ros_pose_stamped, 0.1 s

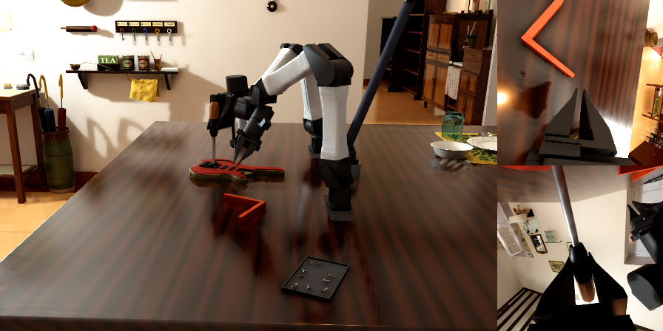R 435 30 922, 37 92 -7, -93 37 -2, 29. L 347 229 867, 45 44 -77, 88 -7 48, 10. Camera 263 1599 1262, 4 -96 -28, -100 -4 1
right_pose: {position: {x: 0.4355, y: 0.0297, z: 0.9217}, orientation: {x: -0.416, y: 0.603, z: 0.375, w: 0.569}}
right_gripper: {position: 0.0293}
left_pose: {position: {x: 0.3473, y: 0.2289, z: 0.8674}, orientation: {x: 0.648, y: 0.683, z: 0.337, w: 0.012}}
left_gripper: {position: 0.0104}

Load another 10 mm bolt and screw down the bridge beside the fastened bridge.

right_pose: {position: {x: 0.4354, y: 0.0306, z: 0.9258}, orientation: {x: -0.419, y: 0.597, z: 0.378, w: 0.570}}
right_gripper: {position: 0.0193}
left_pose: {position: {x: 0.3374, y: 0.2656, z: 0.8663}, orientation: {x: 0.546, y: 0.776, z: 0.315, w: 0.026}}
